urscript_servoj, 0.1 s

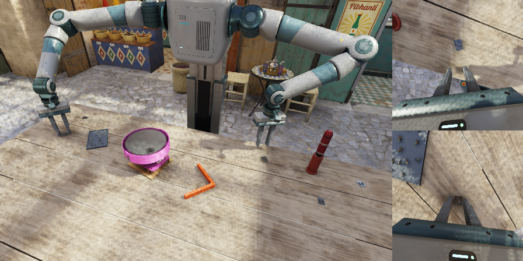R joints 81 69 -120 87 -92 52 -26, 503 -575 12, 0 0 -100, 71 -70 0, 35. L joints 29 83 -79 140 -136 65 93, 260 400 36, 0 0 -100, 45 -89 0, 36. Torso joints 769. Base. Camera 1132 358 698, -76 -26 -59, -33 94 2
servoj([1.4199, 1.2120, -2.0985, 1.5215, -1.5997, 0.8989, -0.4605]) # right
rq_move(185) # right
servoj([0.5095, 1.4573, -1.3852, 2.4373, -2.3652, 1.1314, 1.6230]) # left
rq_move(183) # left
set_torso([0.769])
set_base([0.000, 0.000, 0.0000])

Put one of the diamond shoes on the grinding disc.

servoj([1.4203, 1.2109, -2.0981, 1.5223, -1.5999, 0.9005, -0.4586]) # right
rq_move(197) # right
set_base([0.000, 0.000, -0.0001])
